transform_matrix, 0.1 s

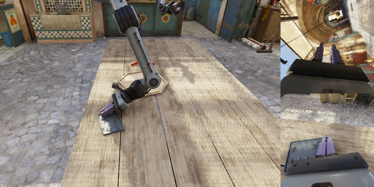R 106 -610 25, -77 -32 -55, -45 88 13, 6. L 426 166 411, 20 -96 21, 61 -4 -79, 27. Base. Camera 389 -1292 595, -13 83 -54, 99 16 1
right matrix: -0.444 -0.454 -0.773 0.106 -0.349 0.882 -0.317 -0.610 0.825 0.129 -0.550 0.025; gripper: 0.006
left matrix: -0.764 0.614 0.197 0.426 -0.283 -0.045 -0.958 0.166 -0.580 -0.788 0.208 0.411; gripper: 0.027
base: 0.000 0.000 0.000

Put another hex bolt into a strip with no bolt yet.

right matrix: -0.464 -0.469 -0.752 0.108 -0.359 0.875 -0.324 -0.606 0.810 0.120 -0.574 0.039; gripper: 0.000
left matrix: -0.764 0.614 0.197 0.426 -0.284 -0.045 -0.958 0.166 -0.580 -0.788 0.209 0.411
